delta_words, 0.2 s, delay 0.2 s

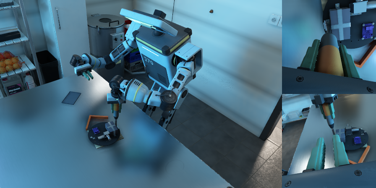R -306 858 1309, 62 19 -76, -77 0 -63, 16. L -108 943 1076, -3 100 -3, -99 -3 -16, 34. Base. Camera 1113, 3 60 80, 100 -5 0

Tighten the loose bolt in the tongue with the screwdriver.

R right 0 L down 6 tipaway 0 close 34 B500500500
